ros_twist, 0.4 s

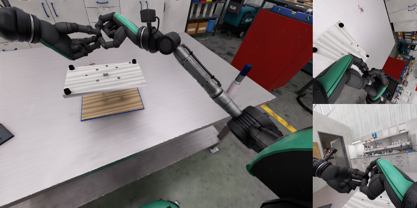R 603 -53 313, 25 87 -43, 87 0 50, 5, tips 18 33 106, 18 61 107, 6 45 63, -10 42 57, -22 41 52. L 599 -53 321, 0 -100 0, -50 0 86, 15, tips 16 -34 123, 24 -64 125, 6 -65 124, -10 -41 57, -21 -40 52. Base. Head -24 39. Camera 151 -35 493, 59 -32 -74, -40 -91 7

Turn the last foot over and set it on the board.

right_twist: {linear: {x: 0.000, y: 0.000, z: 0.000}, angular: {x: 0.00, y: 0.00, z: 0.00}}
right_gripper: {position: 0.000}
right_thumb: {thumb_x: 0.000, thumb_y: 0.000, thumb_z: 0.000}
right_index: {index_x: -0.001, index_y: -0.002, index_z: -0.001}
right_middle: {middle_x: 0.000, middle_y: 0.000, middle_z: 0.000}
right_ring: {ring_x: 0.000, ring_y: 0.000, ring_z: 0.000}
right_little: {little_x: 0.000, little_y: 0.000, little_z: 0.000}
left_twist: {linear: {x: 0.000, y: 0.000, z: 0.000}, angular: {x: 0.00, y: 0.00, z: 0.00}}
left_gripper: {position: 0.000}
left_thumb: {thumb_x: 0.000, thumb_y: -0.008, thumb_z: -0.002}
left_index: {index_x: -0.002, index_y: 0.008, index_z: -0.002}
left_middle: {middle_x: 0.000, middle_y: 0.008, middle_z: -0.002}
left_ring: {ring_x: -0.002, ring_y: -0.001, ring_z: -0.001}
left_little: {little_x: -0.001, little_y: -0.003, little_z: -0.003}
cmd_vel: {linear: {x: 0.000, y: 0.000}, angular: {z: 0.000}}
head: {pan: 0.00, tilt: 0.00}
